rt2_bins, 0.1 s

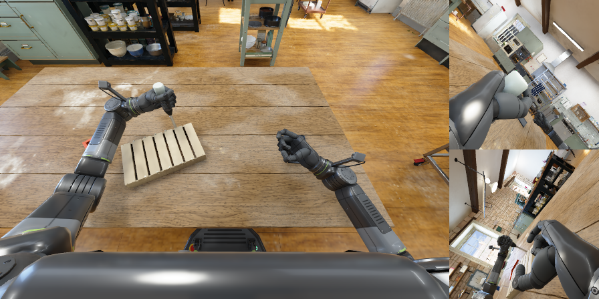R 373 -171 925, -6 97 21, 100 6 0, 30, tips 16 16 107, 16 78 107, 6 44 74, -10 40 66, -21 39 59. L 512 170 985, -50 -86 10, -86 48 -15, 0, tips 35 -63 103, 20 -37 69, 5 -35 69, -9 -31 64, -21 -30 62. Base. Head 0 53. Camera 101 -1 1325, 53 0 -85, 0 -100 0

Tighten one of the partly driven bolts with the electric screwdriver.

0 128 128 128 128 128 128 177 128 128 128 128 128 128 128 128 128 128 128 128 128 128 128 128 128 128 128 128 128 255 128 128 128 128 128 128 128 128 128 128 128 128 128 128 128 128 128 128 128 128
